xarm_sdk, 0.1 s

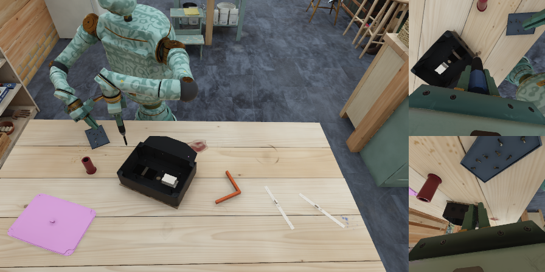R 429 -14 124, -1 61 -79, -90 -35 -27, 8. L 440 197 292, 1 0 -100, -72 -69 0, 27. Base. Camera 946 849 1083, -59 -28 -76, -48 88 4
right.set_servo_cartesian([429.2, -14.2, 123.9, -161.4, 33.4, -58.1])
right.set_gripper_position(62)
left.set_servo_cartesian([439.8, 197.2, 291.7, -179.9, -0.4, -46.1])
left.set_gripper_position(210)
base.move(0.0, 0.0, 0.0)

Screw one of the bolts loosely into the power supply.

right.set_servo_cartesian([426.8, -32.1, 110.9, -160.5, 18.1, -51.4])
right.set_gripper_position(70)
left.set_servo_cartesian([444.5, 250.1, 282.4, -179.8, 0.2, -38.6])
left.set_gripper_position(3)
base.move(0.1, 0.0, 0.0)
